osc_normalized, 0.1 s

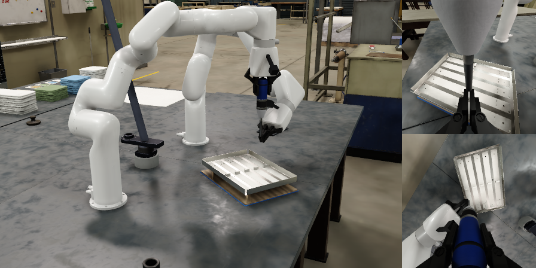R 452 99 1098, -1 1 -100, -76 -65 1, 38. L 458 126 909, -23 -85 -48, -97 26 0, 2. Camera 911 -1338 1432, -42 85 -32, 90 44 -1

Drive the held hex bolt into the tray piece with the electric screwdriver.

[-0.002, 0.002, -0.001, 0.000, -0.006, -0.095, 0.97, 0.000, 0.000, 0.000, 0.000, 0.000, 0.000, 1.00]
